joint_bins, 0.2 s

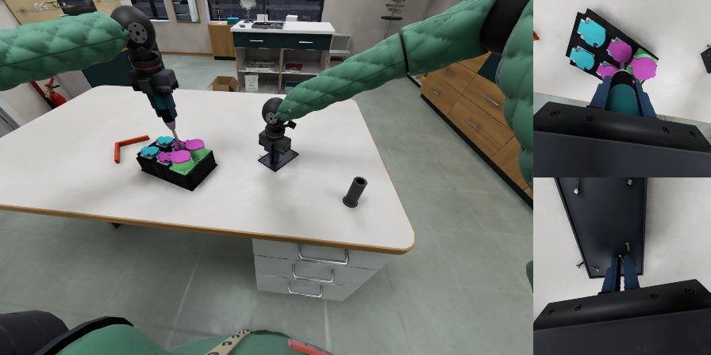R joints 112 15 -127 102 -73 57 104, 723 52 15, 0 0 -100, -49 -87 0, 7. L joints 107 68 -95 116 99 -96 48, 670 388 228, 1 0 -100, 0 -100 0, 36. Torso joints 524. Base. Camera 142 14 525, 69 8 -72, 12 -99 0

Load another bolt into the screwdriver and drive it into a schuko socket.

128 128 128 128 128 128 128 20 128 128 128 128 128 128 128 69 128 128 128 128
